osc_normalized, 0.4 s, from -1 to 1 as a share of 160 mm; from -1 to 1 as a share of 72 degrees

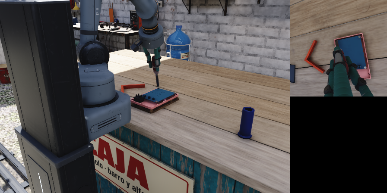R 483 111 935, 42 24 -87, 51 -86 1, 30. Base. Camera -356 -622 1242, 67 64 -38, 69 -73 -2

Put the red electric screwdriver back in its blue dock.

[-0.004, -0.303, 0.117, -0.023, 0.041, 0.000, 0.99, 0.000, 0.000, 0.000]
